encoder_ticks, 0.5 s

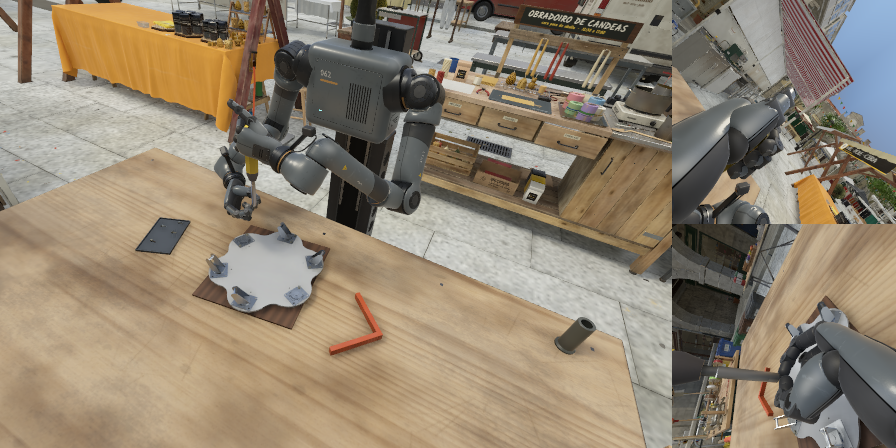R joints -14 22 -13 123 75 -43 59, 481 -64 143, 5 100 8, 90 -1 -44, 0, tips 18 40 107, 24 53 109, 6 44 68, -13 41 61. L joints 23 12 -18 113 105 -61 37, 436 -109 370, -69 -71 14, -72 68 -13, 0, tips 70 -93 79, 24 -37 69, 6 -36 68, -12 -33 64. Torso joints 638. Camera 1036 405 690, -72 -30 -63, -46 88 11
1892,2301,1905,3452,2897,1563,2723,0,18,40,107,24,53,109,6,44,68,-13,41,61,2315,2186,1843,3331,3244,1353,2465,0,70,-93,79,24,-37,69,6,-36,68,-12,-33,64,638

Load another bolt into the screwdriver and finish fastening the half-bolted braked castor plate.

1855,2274,1889,3478,2811,1603,2761,0,19,42,106,25,49,107,6,44,69,-13,41,61,2316,2185,1843,3333,3244,1353,2464,0,67,-95,79,24,-39,65,6,-38,62,-12,-36,59,638
